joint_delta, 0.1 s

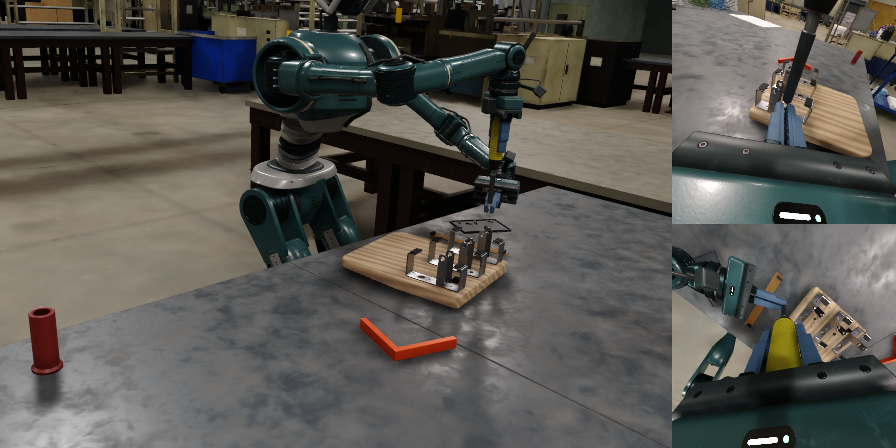R joints 93 8 -79 70 -91 101 17, 517 2 1046, 2 1 -100, 71 -70 1, 33. L joints 45 34 -64 80 -45 39 -88, 516 12 888, 18 -96 -23, -98 -18 0, 3. Torso joints 400. Base. Camera 979 -1503 1353, -48 81 -33, 85 53 5

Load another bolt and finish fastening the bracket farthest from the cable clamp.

R496498497501498497501467 L499500503502502500498498 B500500500
